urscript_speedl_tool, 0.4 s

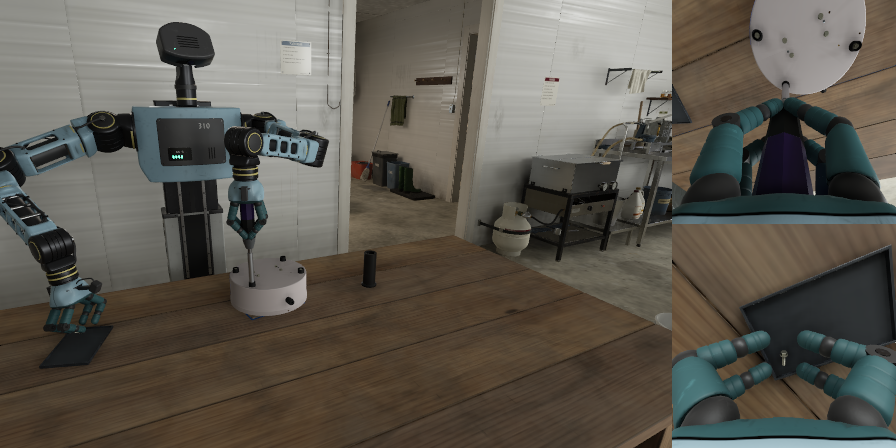R -595 548 833, 19 98 -4, -19 0 -98, 23, tips 19 -20 110, 19 20 110, -19 20 109, -19 -20 110. L -210 320 926, 0 100 0, 99 0 11, 0, tips 20 7 128, 19 -9 129, -19 -6 128, -19 8 129. Base. Camera 1320, 1 30 95, 100 -2 0

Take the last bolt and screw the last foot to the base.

speedl(in_tool([0.000, 0.000, 0.000, 0.00, 0.00, 0.00]), a=5) # right
rq_move(203) # right
set_thumb([0.000, 0.000, 0.000]) # right
set_index([0.000, 0.000, 0.000]) # right
set_middle([0.000, 0.000, 0.000]) # right
set_ring([0.000, 0.000, 0.000]) # right
speedl(in_tool([0.005, 0.008, 0.000, 0.00, 0.00, 0.00]), a=5) # left
rq_move(255) # left
set_thumb([0.000, 0.000, 0.000]) # left
set_index([0.000, 0.000, 0.000]) # left
set_middle([0.000, 0.000, 0.000]) # left
set_ring([0.000, 0.000, 0.000]) # left
set_base([0.000, 0.000, 0.000])
